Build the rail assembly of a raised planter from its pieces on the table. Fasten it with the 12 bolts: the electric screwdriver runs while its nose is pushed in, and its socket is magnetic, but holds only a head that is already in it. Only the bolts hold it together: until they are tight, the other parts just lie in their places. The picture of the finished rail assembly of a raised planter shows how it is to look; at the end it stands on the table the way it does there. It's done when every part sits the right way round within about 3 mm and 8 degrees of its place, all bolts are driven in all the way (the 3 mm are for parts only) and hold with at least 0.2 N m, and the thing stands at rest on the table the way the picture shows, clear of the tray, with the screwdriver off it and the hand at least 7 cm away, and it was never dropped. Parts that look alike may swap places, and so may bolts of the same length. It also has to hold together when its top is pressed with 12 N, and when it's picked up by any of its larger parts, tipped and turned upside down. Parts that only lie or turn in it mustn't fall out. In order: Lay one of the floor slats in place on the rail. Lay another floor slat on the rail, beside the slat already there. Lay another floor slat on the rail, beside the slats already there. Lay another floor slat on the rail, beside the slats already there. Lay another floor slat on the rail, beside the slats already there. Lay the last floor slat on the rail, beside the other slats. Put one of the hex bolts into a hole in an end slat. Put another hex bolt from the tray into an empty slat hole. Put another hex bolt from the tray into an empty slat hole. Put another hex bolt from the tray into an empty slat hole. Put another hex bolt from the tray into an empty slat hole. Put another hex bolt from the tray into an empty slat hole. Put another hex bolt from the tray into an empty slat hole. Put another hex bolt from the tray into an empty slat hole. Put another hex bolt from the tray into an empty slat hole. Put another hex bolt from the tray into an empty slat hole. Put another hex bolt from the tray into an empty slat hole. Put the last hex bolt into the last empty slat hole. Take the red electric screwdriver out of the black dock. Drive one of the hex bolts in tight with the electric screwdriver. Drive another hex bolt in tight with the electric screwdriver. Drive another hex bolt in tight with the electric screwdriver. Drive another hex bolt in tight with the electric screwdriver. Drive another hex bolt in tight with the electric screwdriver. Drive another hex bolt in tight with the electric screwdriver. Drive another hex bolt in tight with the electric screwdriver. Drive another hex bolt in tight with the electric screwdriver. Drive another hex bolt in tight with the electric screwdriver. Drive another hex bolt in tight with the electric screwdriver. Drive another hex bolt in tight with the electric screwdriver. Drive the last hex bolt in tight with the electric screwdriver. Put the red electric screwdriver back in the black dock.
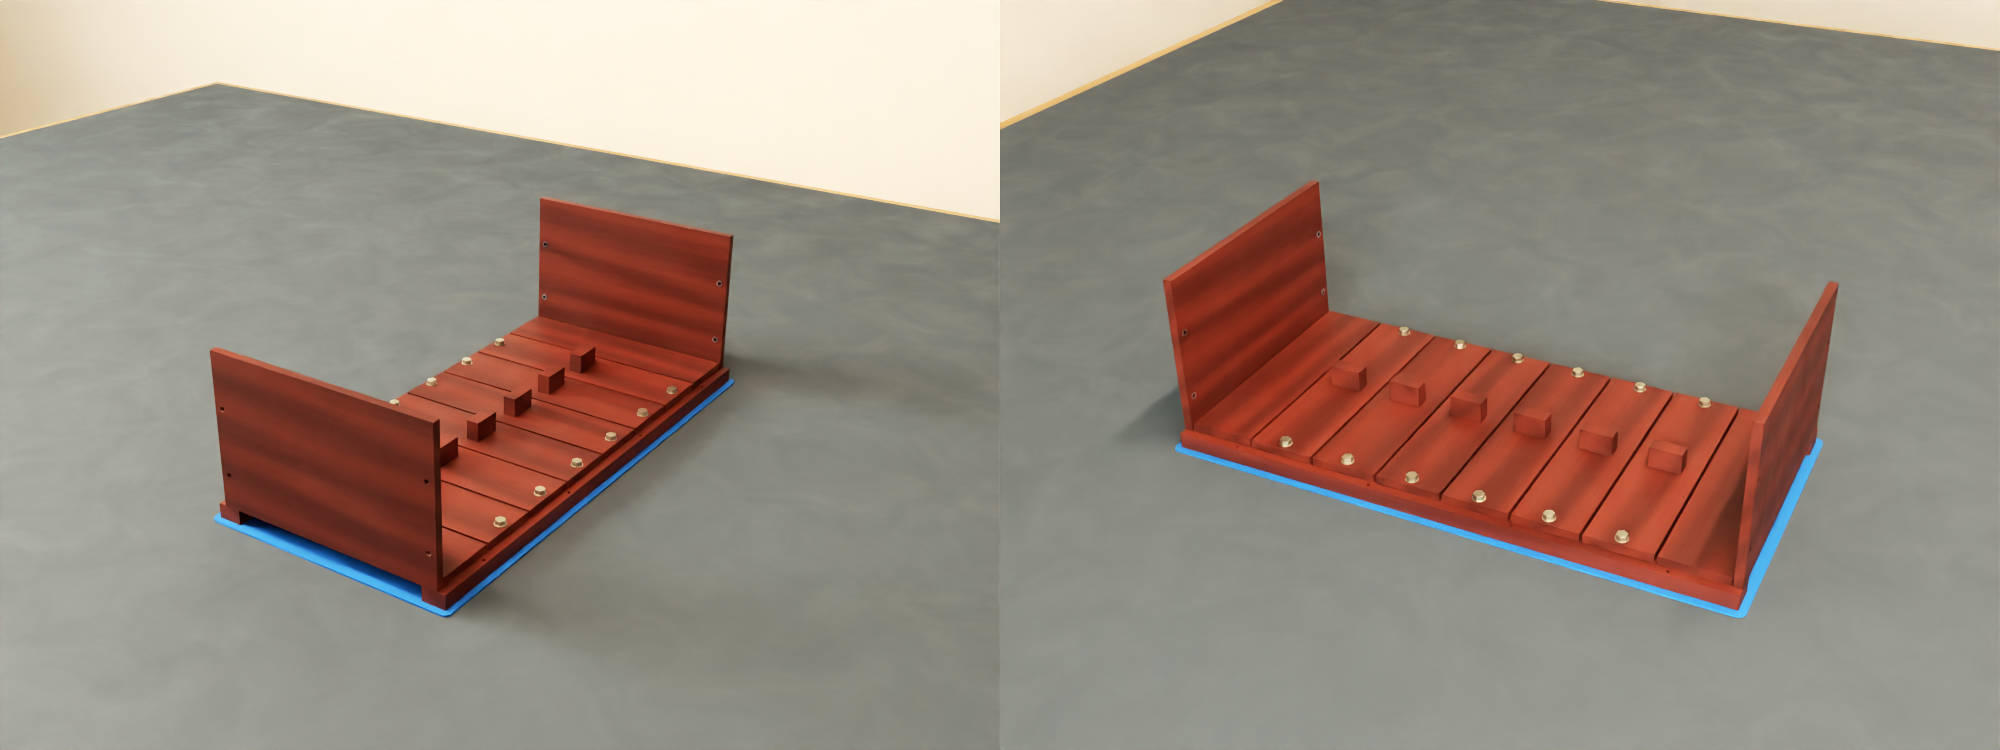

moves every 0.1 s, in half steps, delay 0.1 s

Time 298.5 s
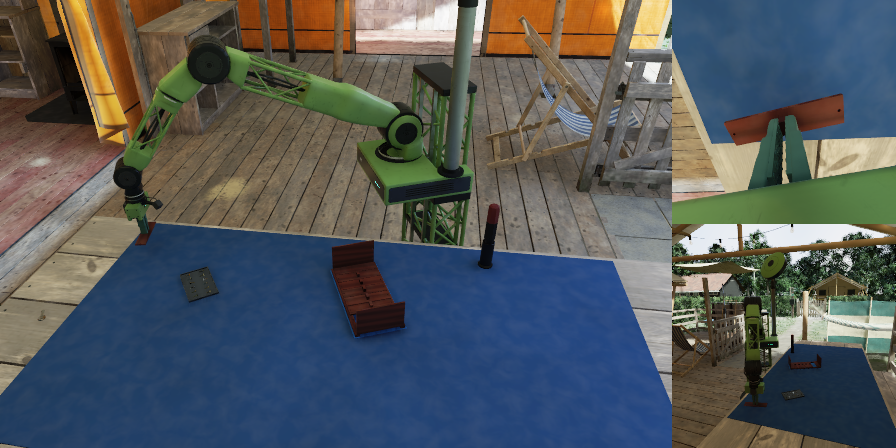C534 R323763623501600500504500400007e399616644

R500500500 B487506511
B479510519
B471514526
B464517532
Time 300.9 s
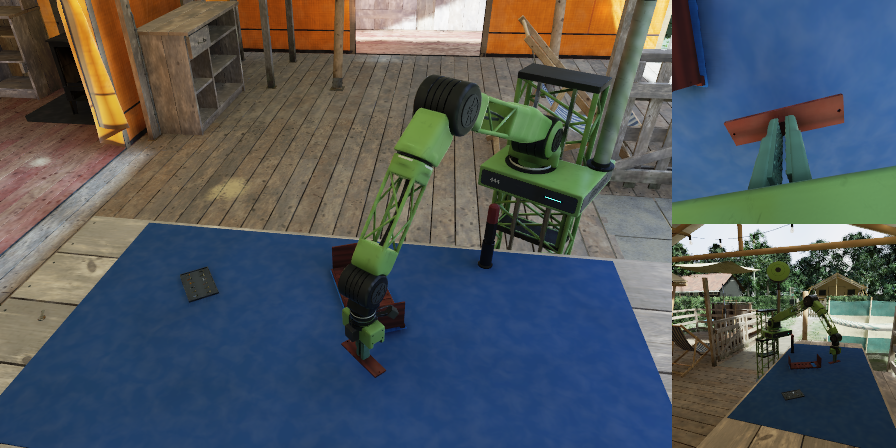C534 R512763479501600500560500420007e562616540

hold
hold
hold
hold
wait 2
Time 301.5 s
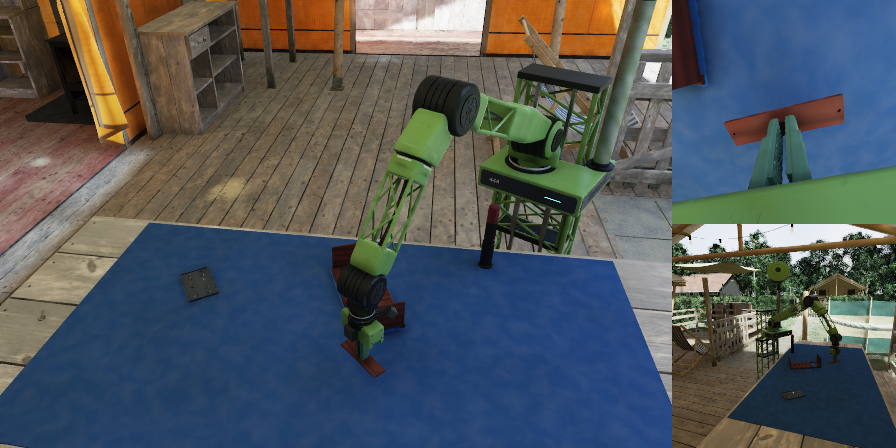C534 R512763479501600500560500420007e562616540

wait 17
R500496502
R501488504500498500500
R501474506500494500500
R502458512500486500500
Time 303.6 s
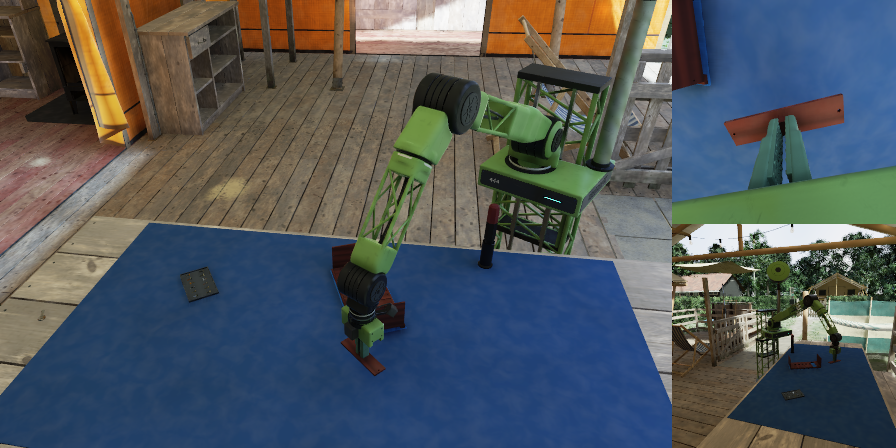C534 R512760480501600500562500421007e563614541

R505444525500478500500
R507432541500468500500
R511434556500462500500
R515442569502456498500
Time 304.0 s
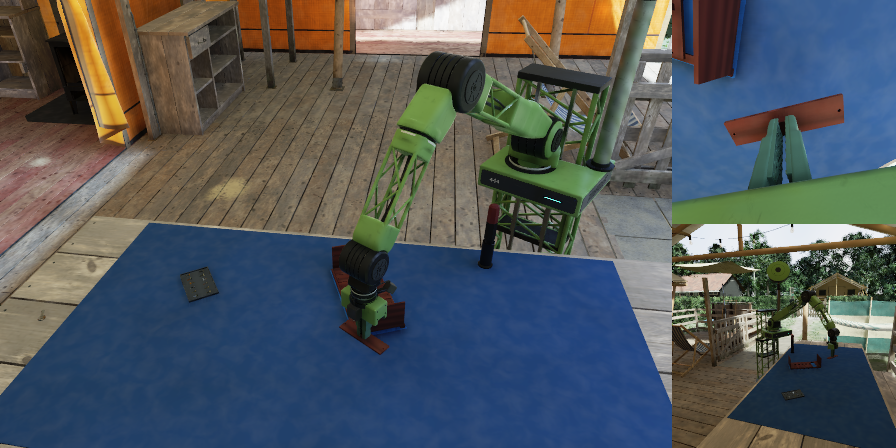C534 R514747488500600500578500437007e565600549

R514454577502454498500
R511470580500454500500
R511484582500452500500
R511498582502452500500
